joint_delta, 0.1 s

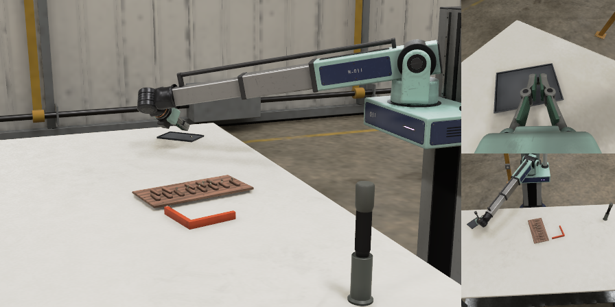R joints 33 80 213 213 -53 -101 -70, 627 -588 49, -68 -49 -55, -59 81 0, 6. Torso joints 600. Base. Camera 1272 1816 601, -31 -91 -26, -95 33 -1

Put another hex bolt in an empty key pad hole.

R471519484484546525476494 B500500500
